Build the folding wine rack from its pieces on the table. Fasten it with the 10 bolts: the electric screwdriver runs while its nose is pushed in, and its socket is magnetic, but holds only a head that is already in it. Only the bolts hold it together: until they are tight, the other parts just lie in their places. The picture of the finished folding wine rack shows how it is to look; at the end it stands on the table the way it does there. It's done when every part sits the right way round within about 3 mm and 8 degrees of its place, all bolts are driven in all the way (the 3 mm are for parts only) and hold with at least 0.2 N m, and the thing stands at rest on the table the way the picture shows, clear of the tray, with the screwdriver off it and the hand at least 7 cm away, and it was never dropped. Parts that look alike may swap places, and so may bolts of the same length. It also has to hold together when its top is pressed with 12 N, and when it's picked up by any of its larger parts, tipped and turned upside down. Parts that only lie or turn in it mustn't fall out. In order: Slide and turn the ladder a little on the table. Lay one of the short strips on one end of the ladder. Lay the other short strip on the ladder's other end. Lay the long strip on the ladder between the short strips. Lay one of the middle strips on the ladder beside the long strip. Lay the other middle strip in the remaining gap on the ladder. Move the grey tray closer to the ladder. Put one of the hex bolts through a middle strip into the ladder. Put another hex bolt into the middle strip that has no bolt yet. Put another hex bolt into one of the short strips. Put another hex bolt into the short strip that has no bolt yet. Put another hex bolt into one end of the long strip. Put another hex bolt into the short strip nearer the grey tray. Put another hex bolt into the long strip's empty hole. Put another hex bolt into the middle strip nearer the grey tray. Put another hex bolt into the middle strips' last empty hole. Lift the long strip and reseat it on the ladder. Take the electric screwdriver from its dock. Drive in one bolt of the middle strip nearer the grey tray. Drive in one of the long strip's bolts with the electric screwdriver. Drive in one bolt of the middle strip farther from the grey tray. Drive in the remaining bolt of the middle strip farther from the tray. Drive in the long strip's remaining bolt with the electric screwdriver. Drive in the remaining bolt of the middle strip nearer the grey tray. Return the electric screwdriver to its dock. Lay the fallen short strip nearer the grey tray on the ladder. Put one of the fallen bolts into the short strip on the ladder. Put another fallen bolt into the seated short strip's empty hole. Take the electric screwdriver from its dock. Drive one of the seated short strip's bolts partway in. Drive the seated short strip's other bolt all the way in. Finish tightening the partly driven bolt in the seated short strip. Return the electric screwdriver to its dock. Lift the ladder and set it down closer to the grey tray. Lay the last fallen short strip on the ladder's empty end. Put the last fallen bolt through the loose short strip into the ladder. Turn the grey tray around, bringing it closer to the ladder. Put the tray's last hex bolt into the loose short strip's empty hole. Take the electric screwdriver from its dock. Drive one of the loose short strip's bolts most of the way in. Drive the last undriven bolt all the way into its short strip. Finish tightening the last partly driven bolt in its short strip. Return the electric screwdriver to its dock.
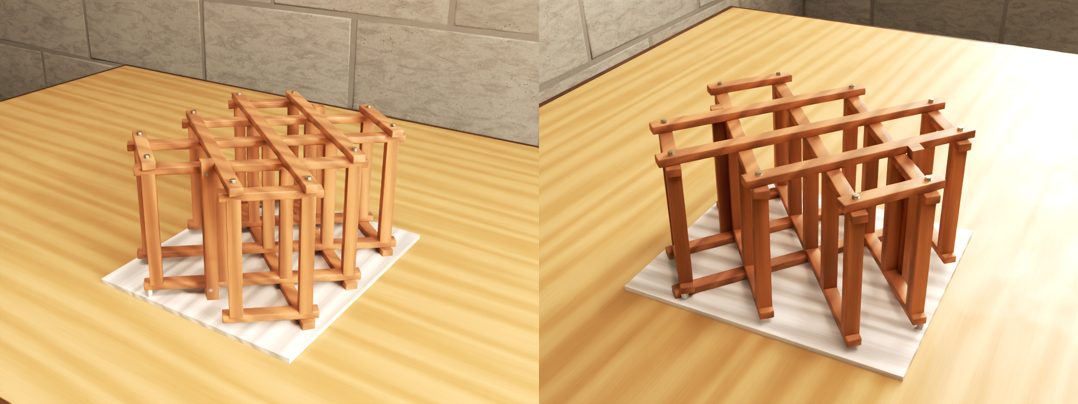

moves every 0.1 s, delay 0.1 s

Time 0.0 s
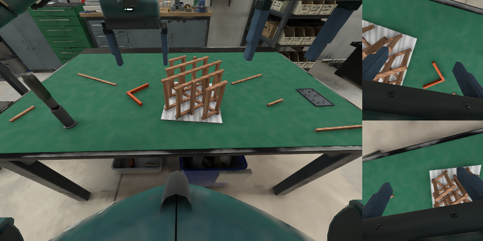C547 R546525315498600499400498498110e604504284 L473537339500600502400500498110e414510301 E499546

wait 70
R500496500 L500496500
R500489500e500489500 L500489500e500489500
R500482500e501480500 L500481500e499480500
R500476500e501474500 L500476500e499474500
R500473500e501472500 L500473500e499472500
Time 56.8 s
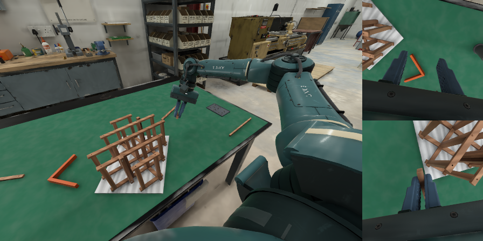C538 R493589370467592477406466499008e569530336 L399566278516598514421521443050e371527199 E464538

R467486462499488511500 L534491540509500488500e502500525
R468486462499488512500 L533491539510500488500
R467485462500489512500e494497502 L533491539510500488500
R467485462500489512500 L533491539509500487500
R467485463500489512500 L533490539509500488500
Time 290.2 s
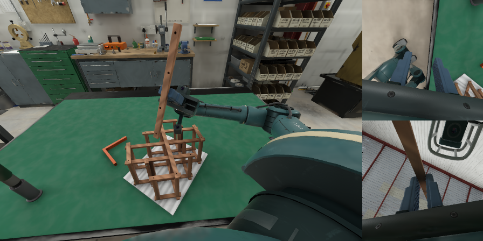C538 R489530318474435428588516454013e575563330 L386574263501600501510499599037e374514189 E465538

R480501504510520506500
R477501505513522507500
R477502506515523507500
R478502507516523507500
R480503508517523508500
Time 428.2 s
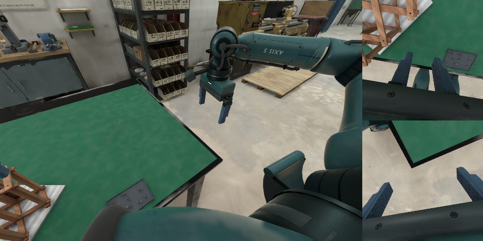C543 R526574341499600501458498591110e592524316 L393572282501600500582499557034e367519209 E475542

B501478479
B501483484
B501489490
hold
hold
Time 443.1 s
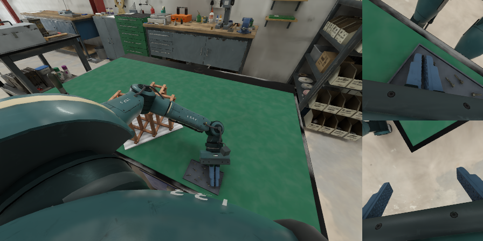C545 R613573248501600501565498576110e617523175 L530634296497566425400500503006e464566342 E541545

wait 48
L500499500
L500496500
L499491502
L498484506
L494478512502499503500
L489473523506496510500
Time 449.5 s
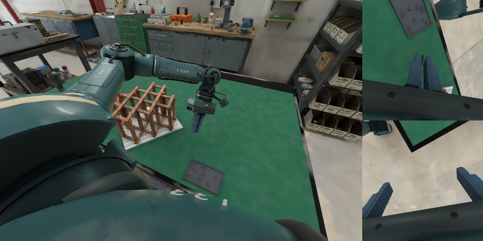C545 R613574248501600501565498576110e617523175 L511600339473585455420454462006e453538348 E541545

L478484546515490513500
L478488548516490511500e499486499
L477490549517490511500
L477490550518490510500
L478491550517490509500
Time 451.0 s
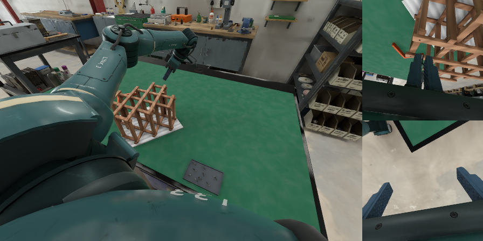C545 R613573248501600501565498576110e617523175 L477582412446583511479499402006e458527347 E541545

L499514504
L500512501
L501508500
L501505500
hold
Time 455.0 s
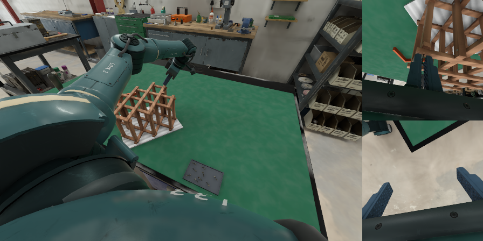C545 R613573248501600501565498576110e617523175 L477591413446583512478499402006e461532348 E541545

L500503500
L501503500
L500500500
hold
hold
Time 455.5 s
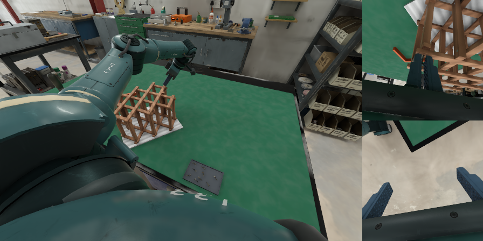C545 R613573248501600501565498576110e617523175 L477591414445583512478500402006e461533348 E541545

hold
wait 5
L500499500
L500497500
L500497500500500499500
hold
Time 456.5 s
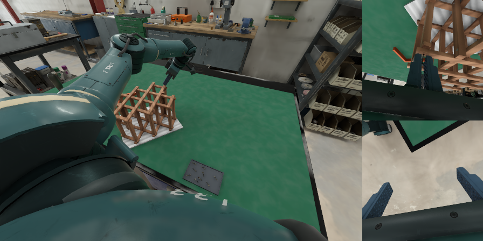C545 R613573248501600501565498576110e617523175 L477590413446583512478500402006e461532348 E541545

L500501500500500499500
L501502500
hold
L500502500
L500502500
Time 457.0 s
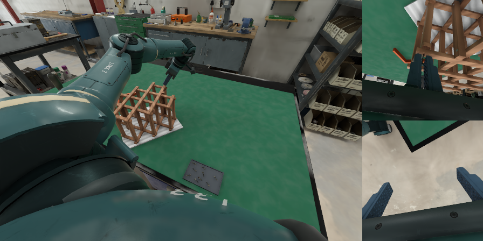C545 R613573248501600501565498576110e617523175 L477591413447584512478500402006e460532348 E541545

L500502500
L500502500
L500503500
L500504500
L500500500
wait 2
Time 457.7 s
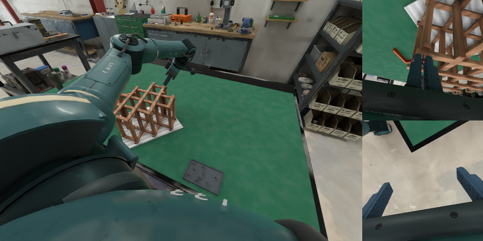C545 R613573248501600501565498576110e617523175 L477591413447584512478500402006e461532348 E541545

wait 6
L500499500
L500498500
L500498500
hold
hold
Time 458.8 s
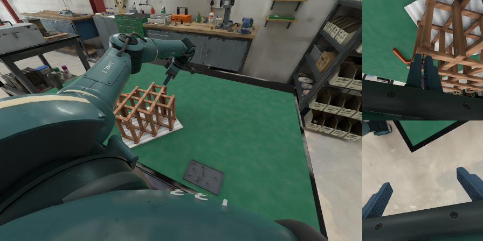C545 R613573248501600501565498576110e617523175 L477590413447584512478500402006e460532348 E541545

L500501500
L500502500
hold
L501502500
L501502500
L500503500
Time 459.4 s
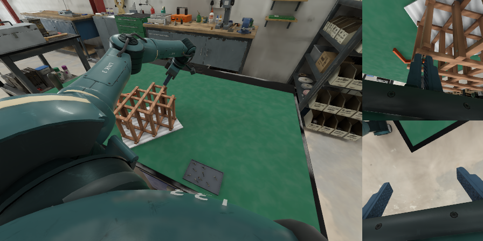C545 R613573248501600501565498576110e617523175 L477591413447584512478500402006e461532348 E541545

L500504500
L500500500
hold
hold
hold
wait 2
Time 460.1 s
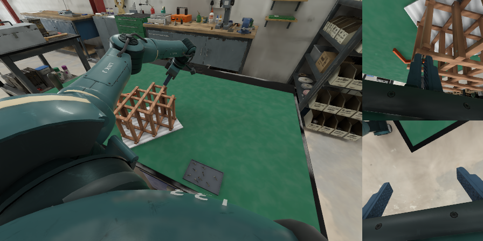C545 R613573248501600501565498576110e617523175 L477591413447584512478500402006e460532348 E541545

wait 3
L500499500
L500498500
L500498500
L500499500500500501500
L500501500
hold
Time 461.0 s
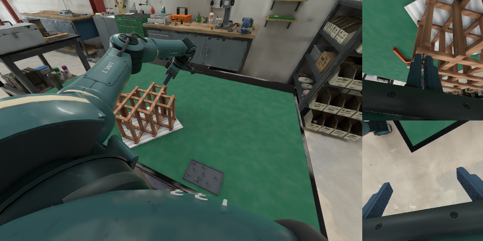C545 R613573248501600501565498576110e617523175 L477590413446583512478500402006e461532348 E541545

L500502501
L500502501
L500502500
L500502500
L500500500
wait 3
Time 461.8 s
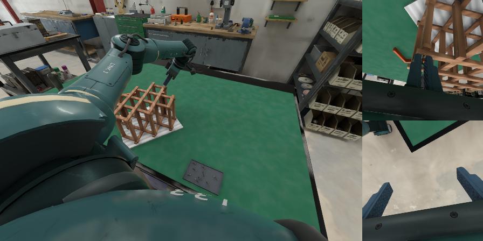C545 R613573248501600501565498576110e617523175 L477591414446583512478500402006e461532348 E541545

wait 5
L500499500
L500498500
L500498500
L499499500501500500500
hold
hold
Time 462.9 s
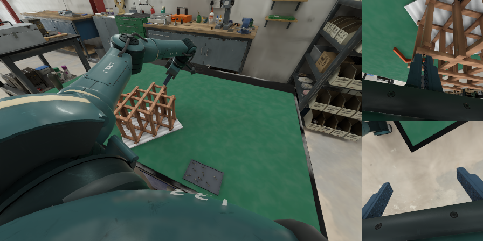C545 R613573248501600501565498576110e617523175 L477590414446583512478500402006e461532348 E541545

L500501500
L500502500
L500502500
L500502500
L500502500
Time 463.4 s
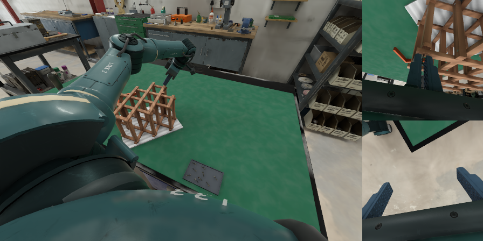C545 R613573248501600501565498576110e617523175 L477591414446583513478500402006e460532348 E541545

L500503500
L500504500
L500500500
hold
hold
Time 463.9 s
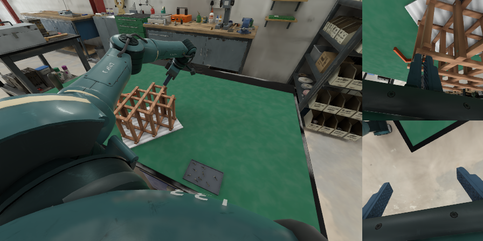C545 R613573248501600501565498576110e617523175 L477591414446583513478501402006e461532348 E541545

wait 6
L500499500
L501497500
hold
L501499501499500500500
L500501501
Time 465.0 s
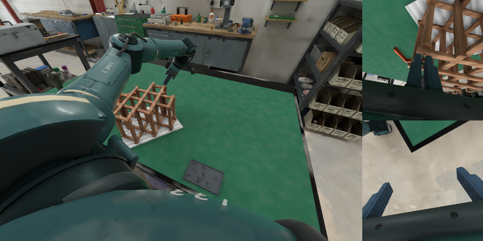C545 R613573248501600501565498576110e617523175 L477590414446583513478501402006e460532348 E541545

L500502500
L500502500
L500502500
L500502500
L500502500
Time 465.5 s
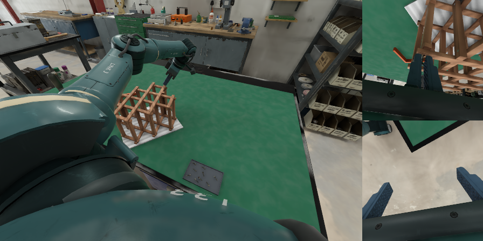C545 R613573248501600501565498576110e617523175 L477591414446583512478500402006e461533348 E541545

L500503500
L500504500
L500500500
hold
hold
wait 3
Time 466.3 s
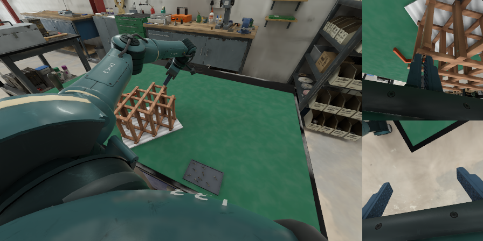C545 R613573248501600501565498576110e617523175 L477591414446583512478500402006e461533348 E541545

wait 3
L500498500
L500497499
L499498498500500499500
hold
L500501499
L501502500
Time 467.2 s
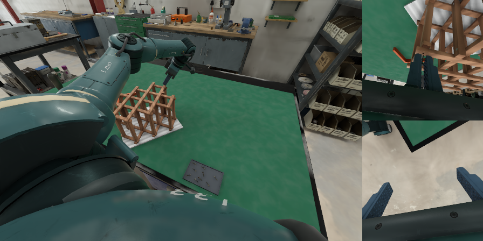C545 R613573248501600501565498576110e617523175 L477590413447584512478500402006e460532348 E541545

hold
L500502500
L500502500
L500503500
L500502500
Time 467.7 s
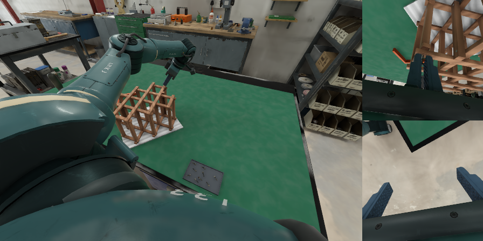C545 R613573248501600501565498576110e617523175 L477591413447584512478500402006e460532348 E541545

L500502500
L500502500
L500503500
L501502500501500500500
L501501501502500501500
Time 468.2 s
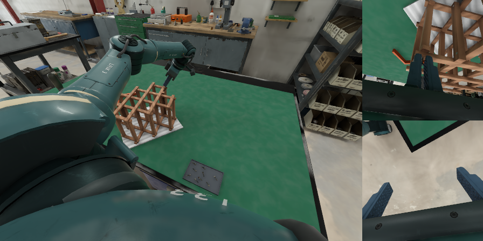C545 R613573248501600501565498576110e617523175 L477593413447584512478500402006e460533348 E541545

L500501501
L500502500
L500503500
hold
hold
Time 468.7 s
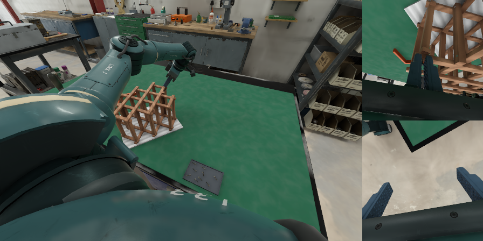C545 R613573248501600501565498576110e617523175 L477593413446583513478501402006e460533348 E541545

L500501501
hold
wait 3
L500501501500500499514
L500501501500500499510
L499500500500500500500
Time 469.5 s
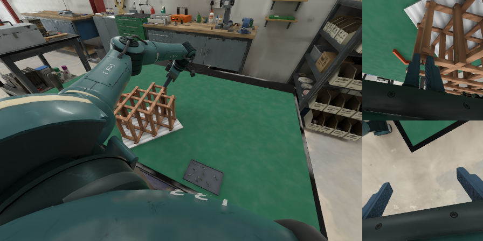C545 R613573248501600501565498576110e617523175 L477594413446583513478501402015e460533348 E541545

hold
L500500500
hold
hold
hold
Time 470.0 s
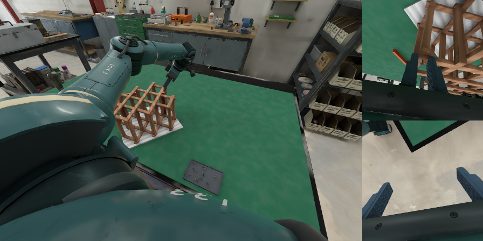C545 R613573248501600501565498576110e617523175 L477594413446583513478501402016e460533348 E541545

hold
hold
hold
hold
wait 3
L500499500
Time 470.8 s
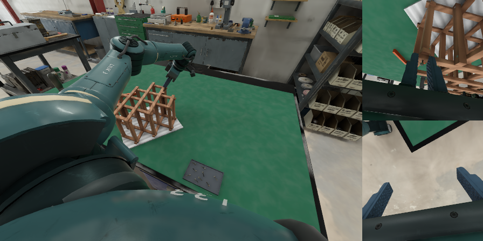C545 R613573248501600501565498576110e617523175 L477594413446583513478501402016e460533348 E541545

hold
hold
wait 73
L501499500
L502497499
L505493497
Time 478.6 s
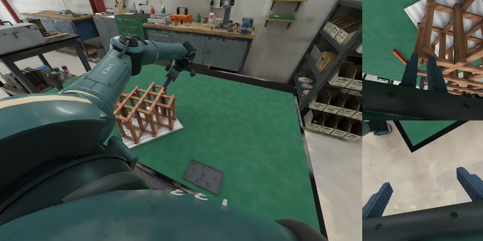C545 R613573248501600501565498576110e617523175 L477593413446583513478501402016e460533348 E541545

L509489492
L513487484497505501500
L515489473489515504500
L515492465483522506500
L515495461481523507500
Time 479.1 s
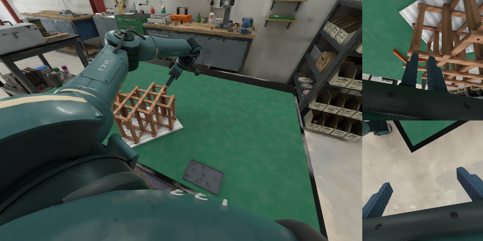C545 R613573248501600501565498576110e617523175 L482589408446583513472498404016e458529348 E541545

L515495459481523507500
L515496458481523506500
L515495457480523506500
L515496458480522506500e505491499
L515496458480522505500e509487498
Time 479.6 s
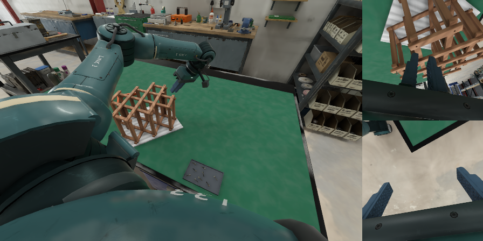C545 R613573248501600501565498576110e617523175 L491586385440580510436460434016e456526347 E541545

L515497458480521505500
L515498457479521505500e513489497
L515499457479521504500
L515501458479521504500e516493498
L515505459478521504500e521493497
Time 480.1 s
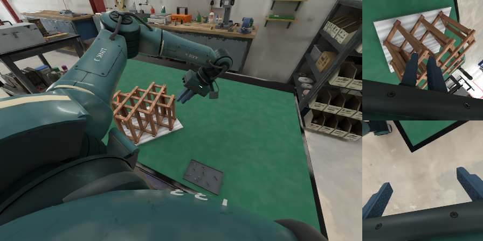C545 R613573248501600501565498576110e617523175 L498584363436577507423438482016e462520346 E541545

L514511461478520504500
L513518464479520504500
L512524466478520504500e523514499
L512528468478520503500
L512529469478519502500
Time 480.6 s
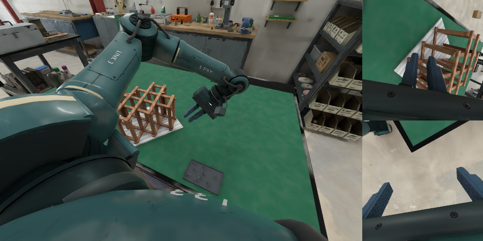C545 R613573248501600501565498576110e617523175 L505590344432574503431435531016e473522345 E541545

L511530469478519502500
L511530470478518502500
L511530469477519502500
L511529469477519501500
L511529469477518501500
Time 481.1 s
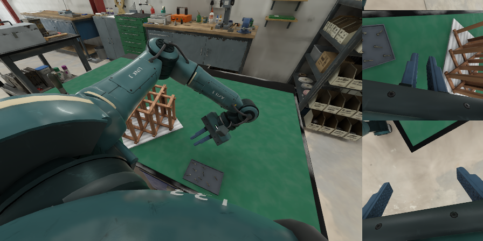C545 R613573248501600501565498576110e617523175 L512607325428570498456457579016e485535343 E541545

L510529471476518501500
L509529472474519501500
L506529475478517501500e517524488
L500527482488509500500
L497521490
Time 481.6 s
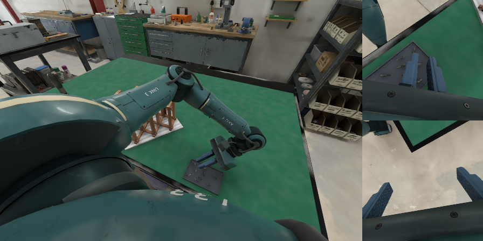C545 R613573248501600501565498576110e617523175 L516621311425566493485493599016e496550337 E541545

L496514496
L497508499
hold
hold
hold
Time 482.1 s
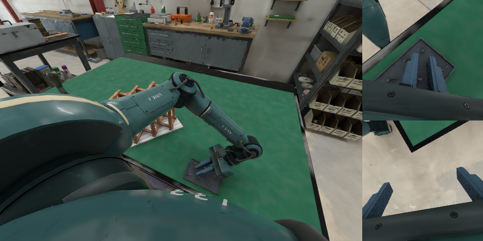C545 R613572248501600501565498576110e617523175 L515629307425566493490499599016e497553336 E541545

hold
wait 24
L499500500500500500503
L497501500
L493502499500500500495
L488503498500499500500
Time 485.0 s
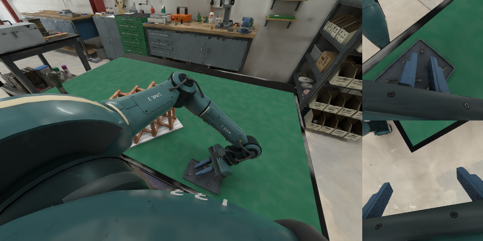C545 R613572248501600501565498576110e617523175 L514629307425566493490499599019e496553336 E541545

L484505498500498500500
L485507499500498500500
L489508499
L494507499
L498504499
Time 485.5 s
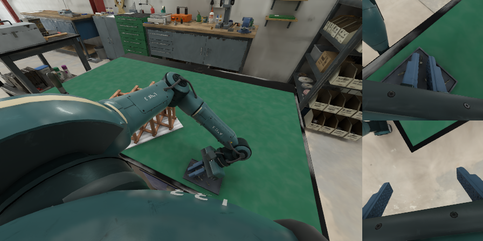C545 R613572248501600501565498576110e617523175 L507632306425566491487499599014e491555338 E541545

L499502500
hold
L500500500
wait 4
L500501500
L500502500
